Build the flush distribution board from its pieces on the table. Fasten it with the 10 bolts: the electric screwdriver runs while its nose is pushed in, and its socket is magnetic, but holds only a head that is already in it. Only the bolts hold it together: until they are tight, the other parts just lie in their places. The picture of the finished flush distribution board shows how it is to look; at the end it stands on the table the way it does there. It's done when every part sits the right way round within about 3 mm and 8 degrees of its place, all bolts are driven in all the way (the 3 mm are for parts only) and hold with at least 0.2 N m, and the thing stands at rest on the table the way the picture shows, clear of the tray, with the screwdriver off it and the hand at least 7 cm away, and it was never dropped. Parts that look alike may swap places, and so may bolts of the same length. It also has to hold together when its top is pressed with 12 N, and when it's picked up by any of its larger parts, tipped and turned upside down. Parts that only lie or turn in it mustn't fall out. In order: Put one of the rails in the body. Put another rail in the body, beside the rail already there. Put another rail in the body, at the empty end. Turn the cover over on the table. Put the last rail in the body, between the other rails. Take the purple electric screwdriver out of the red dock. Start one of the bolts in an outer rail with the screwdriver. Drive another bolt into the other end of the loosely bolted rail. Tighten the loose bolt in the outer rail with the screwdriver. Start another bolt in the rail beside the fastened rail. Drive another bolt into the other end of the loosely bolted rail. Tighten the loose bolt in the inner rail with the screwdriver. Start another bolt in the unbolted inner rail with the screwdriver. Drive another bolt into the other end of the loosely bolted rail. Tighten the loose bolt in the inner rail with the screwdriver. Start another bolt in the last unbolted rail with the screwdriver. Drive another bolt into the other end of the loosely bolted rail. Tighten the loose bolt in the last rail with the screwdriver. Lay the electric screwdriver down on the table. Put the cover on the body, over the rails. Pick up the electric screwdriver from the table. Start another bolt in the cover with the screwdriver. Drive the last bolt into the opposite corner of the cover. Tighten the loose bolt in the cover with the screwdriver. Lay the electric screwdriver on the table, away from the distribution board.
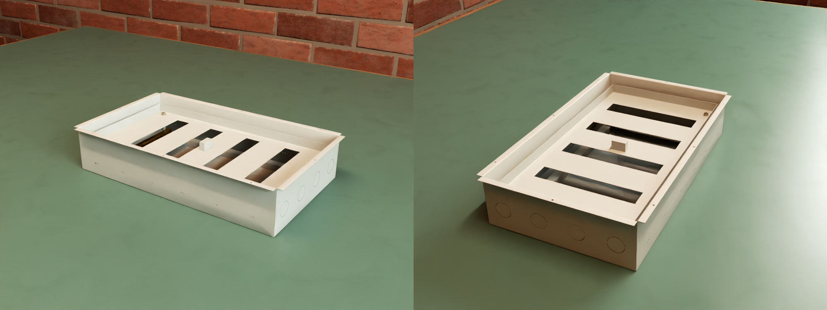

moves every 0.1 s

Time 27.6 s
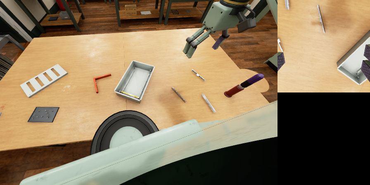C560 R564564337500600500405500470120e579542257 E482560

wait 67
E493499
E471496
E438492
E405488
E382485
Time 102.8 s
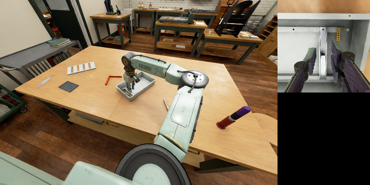C546 R487628384499600500429500430025e556567326 E517547

R513463493500504500500
R525475486500507500500
R537491478499510500500e530492473
R546501474499512500500
R549504472499513500500
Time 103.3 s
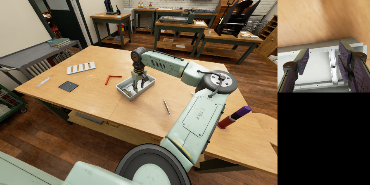C546 R504620374499600501418500443049e568559314 E517547

R547503472500513500500e534498460
R547505472499514499500
R547506471499514500500e529499457
R547506470499513500500
R546505470499512500500
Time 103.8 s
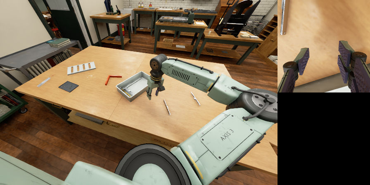C546 R528623359499600501407500464049e585560291 E517547

R546505471499513499500e520500453
R545504474500513499500
R543503475499512500500
R538503478499511500500e509500462
R527502484500507500500
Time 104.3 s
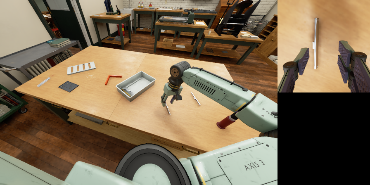C546 R550624346500600500401500485049e593561268 E517547

R516501490500504499500
R507500496
R502500499499501500500
hold
hold
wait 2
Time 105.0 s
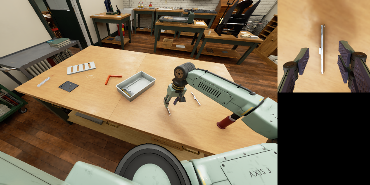C546 R553624344500600500401500487049e594560263 E517547

hold
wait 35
R500502500500500500484
R499508499
R499514498
R499520497
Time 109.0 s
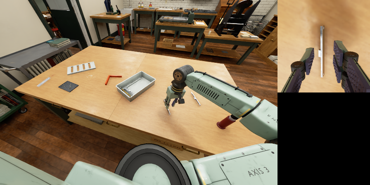C546 R553628343500600500401500488034e594562263 E517547

R498524496
R498523496e502507499
R499518498
R499515499
R499512500
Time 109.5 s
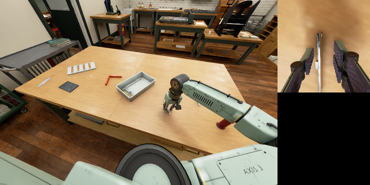C546 R552640342500600500401500487033e595568263 E517547

R498507501
R497503500
R496500499
R495499499
R494498500
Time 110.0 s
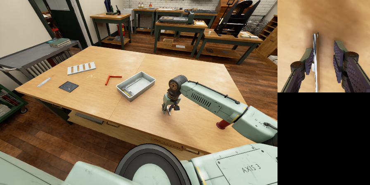C546 R550641342500600500401500487033e595569264 E517547

R494498499
R494499499
R495499500
R495499500
R495499499
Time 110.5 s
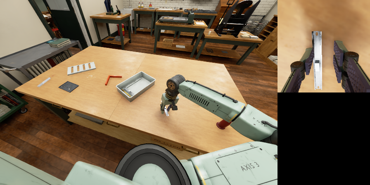C546 R547640342500600500401500487033e595568265 E517547

R496499499
R498498500
R500496500
R503495501
R506494501
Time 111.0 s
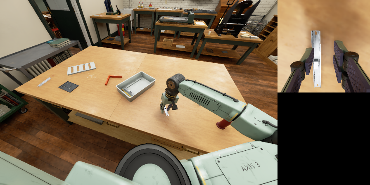C546 R547638342500600500401500487033e595568266 E517547

R508495500
R508497500
R507499501
hold
hold
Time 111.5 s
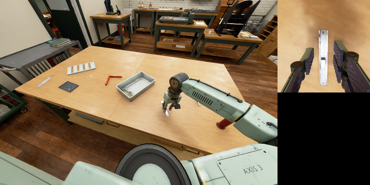C546 R550637342500600500401500487033e595567264 E517547

R500500500
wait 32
R500502500500500499496
R500507501
R500511502500499500500e500502502
R500511502
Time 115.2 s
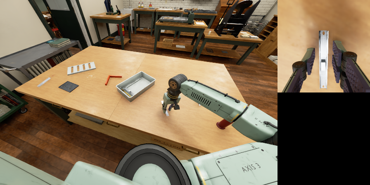C546 R550640343500600500401500487029e595568265 E517547

R500508502
R500504501
hold
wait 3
R500501499
R501503499
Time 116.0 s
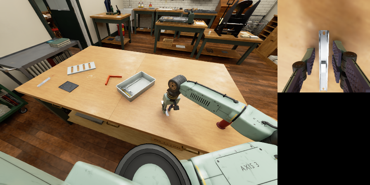C546 R550642343500600500401500487029e595569265 E517547

R501504500
R500504500
R499503500
R499503500
R500500500
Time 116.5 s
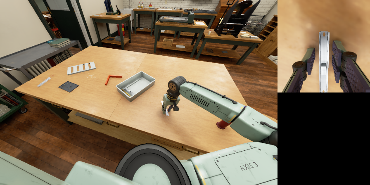C546 R550643343500600500401500487029e595569265 E517547

hold
hold
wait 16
R500501500500500500478
hold
hold
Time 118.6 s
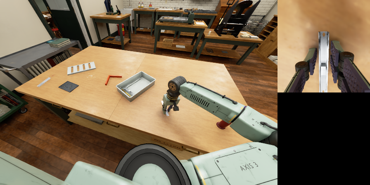C546 R550643343500600500401500487018e595569265 E517547

hold
hold
hold
hold
hold
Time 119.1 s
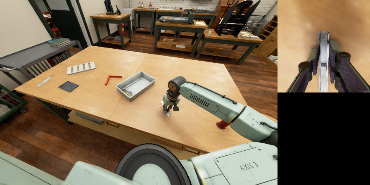C546 R550643343500600500401500487015e595570265 E517547

hold
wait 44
R500497500
R500489500
R499479501
R497469503500499500500
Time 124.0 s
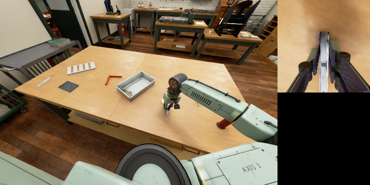C546 R550637343500600500401500486015e595568265 E517547

R493466507500497500500e496482506
R488469513500495500500
R481476520500493500500
R472485527500491500500
R466492532500489500500e486496545
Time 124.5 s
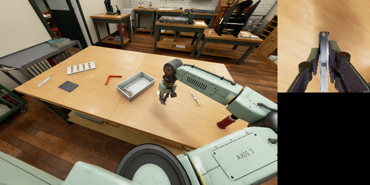C546 R540624353500600500403500475015e591561275 E517547

R463496535500487500500
R462497536500487500500
R463499535501488500500e477501544
R463498536501487500500
R462497537501487500500
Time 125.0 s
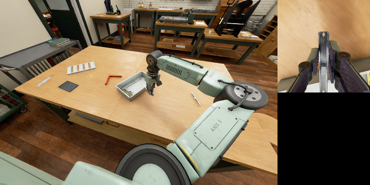C546 R521622372500600499412500452015e580561300 E517547

R463497536501487500500e470501539
R464498536501487500500
R466498534501488500500
R466497533501488501500e467502531
R470497529501490500500
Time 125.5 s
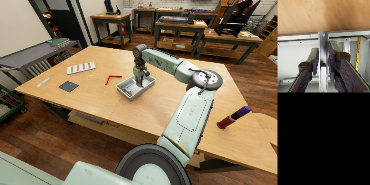C546 R502621390500600499425500434015e562563320 E517547

R478498521501493500500
R486499513501495500500
R495500506
hold
hold
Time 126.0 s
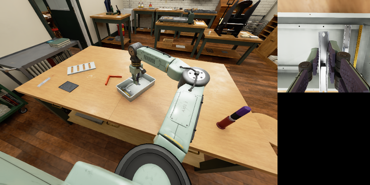C546 R497621395500600500429500430015e555563326 E517547

hold
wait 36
R500501500
R501508500
R502516500500500501500
R502522500e503509500
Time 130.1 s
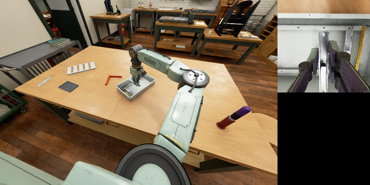C546 R498625395500600500429500430015e556565325 E517547

R501525500
R500526499
R500525500
R501521500
R501516500
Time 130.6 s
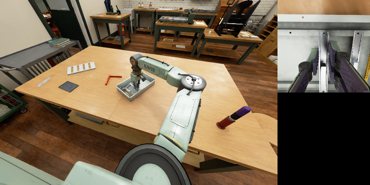C546 R498638395500600500429500430015e556572326 E517547

R500509499e500501500
hold
R500499500
hold
hold
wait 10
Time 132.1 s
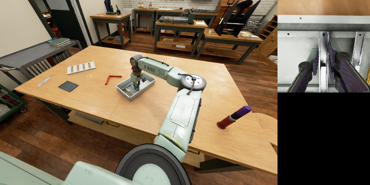C546 R498638395499600500429500430015e557571326 E517547

R500501500500501500500
R500503500
R499504500
R499503500
hold
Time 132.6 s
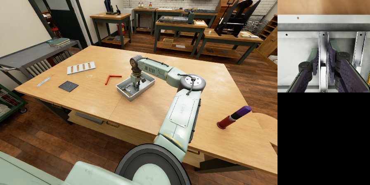C546 R498640395500600500428500430015e556572326 E517547

R500501500
hold
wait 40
R500501500500500500515
R500501500500500500510
hold
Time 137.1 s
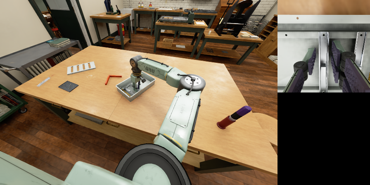C546 R498640395500600500428500430025e556572326 E517547

hold
R499499500
R499492500
R500482500
R500469500
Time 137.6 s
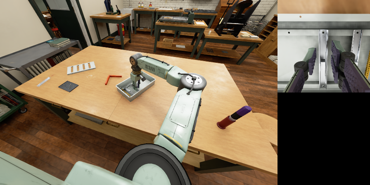C546 R497635395500600500428500430026e556571326 E517547

R501459500500500500524e498478498
R507458499500501500500
R518465497500503500500
R533480493499505500500
R544494489499507500500e528495478
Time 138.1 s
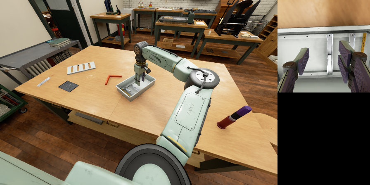C546 R507619392499600500425500434049e560562322 E517547

R551502487500508500500
R552503486500508500500e530499471
R553504485499508500500
R552502485499508500500e525500471
R553502486500509500500
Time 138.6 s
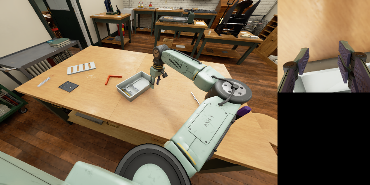C546 R535621385499600500416499446050e576563306 E517547

R553503487500509499500
R551504488499508499500e516501475
R551504488499508499500
R552502488500508500500e514500475
R550502488500508500500
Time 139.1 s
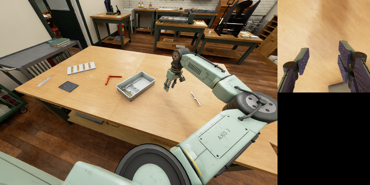C546 R562622378499600500409499460050e585564292 E517547

R553502487500508499500
R551503488500508500500e509502480
R553502487500508500500
R551502487500508499500
R552502487500508499500e506502486
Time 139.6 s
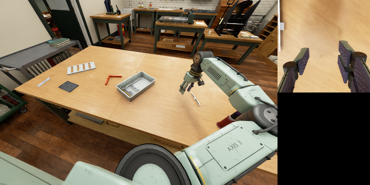C546 R589623371500600500404500473050e590565282 E517547

R552504488500508499500
R548504489500508500500
R545504489500508500500e502502495
R537502491500506499500
R526500493500504499500
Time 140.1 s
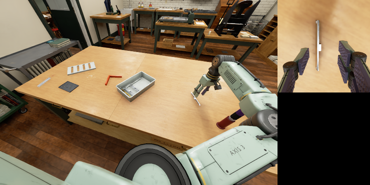C546 R612625366499600500401499486050e591567278 E517547

R514500496
hold
hold
hold
hold
hold
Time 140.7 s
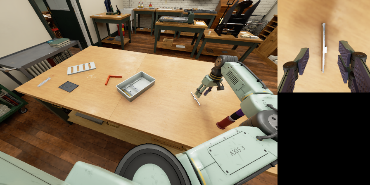C546 R614625365500600500401500487050e592568278 E517547

hold
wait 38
R500503500500500500484
R501509499
R502516497
R504522495
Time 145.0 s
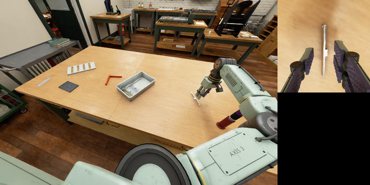C546 R615630364500600500401500487033e592569277 E517547

R504524495500501500500
R503522497e502508496
R501518498
R501515499
R501513499
